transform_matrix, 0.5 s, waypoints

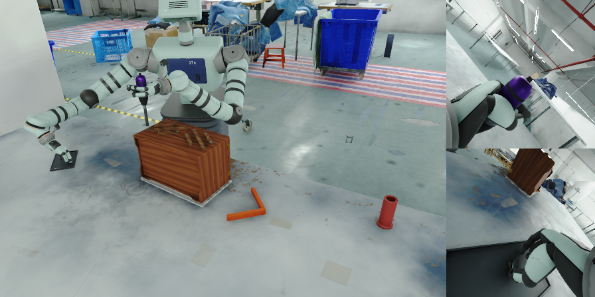R 530 -460 2, -12 7 -99, 50 87 0, 6, tips 15 26 91, 15 53 92, 5 37 62. L 604 -95 365, 26 -96 9, -96 -26 5, 0, tips 11 -38 96, 17 -27 98, 5 -37 69. Base. Camera 1683 390 750, -86 -13 -49, -13 99 -4
right matrix: -0.860 0.496 -0.121 0.530 0.491 0.868 0.069 -0.460 0.139 0.000 -0.990 0.002; gripper: 0.006; thumb: 0.015 0.026 0.091; index: 0.015 0.053 0.092; middle: 0.005 0.037 0.062
left matrix: 0.029 -0.964 0.263 0.604 0.098 -0.260 -0.961 -0.095 0.995 0.054 0.086 0.365; gripper: 0.000; thumb: 0.011 -0.038 0.096; index: 0.017 -0.027 0.098; middle: 0.005 -0.037 0.069
base: 0.000 0.000 0.000

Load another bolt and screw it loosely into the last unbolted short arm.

right matrix: -0.857 0.501 -0.122 0.525 0.496 0.865 0.071 -0.457 0.141 0.001 -0.990 0.010; gripper: 0.002; thumb: 0.015 0.030 0.089; index: 0.015 0.049 0.090; middle: 0.005 0.037 0.060
left matrix: 0.031 -0.964 0.264 0.604 0.093 -0.260 -0.961 -0.095 0.995 0.054 0.082 0.365; thumb: 0.025 -0.053 0.090; index: 0.021 -0.008 0.082; middle: 0.005 -0.036 0.062
